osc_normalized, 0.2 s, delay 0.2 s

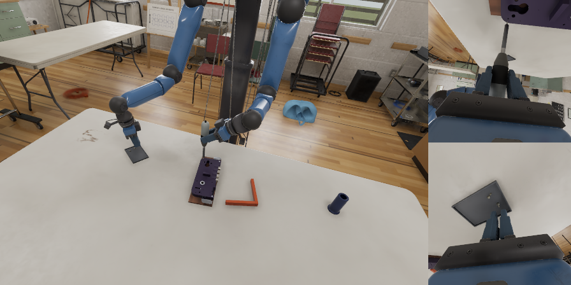R 511 -341 38, -11 14 -98, -79 -61 0, 9. L 486 5 169, 0 -78 -62, 100 0 0, 34. Base. Camera 1161 206 724, -75 -18 -64, -30 95 8

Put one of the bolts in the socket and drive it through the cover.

[0.000, 0.000, 0.000, 0.000, 0.000, 0.000, 0.80, 0.000, 0.000, 0.000, 0.000, 0.000, 0.000, 0.49, 0.000, 0.000, 0.000]
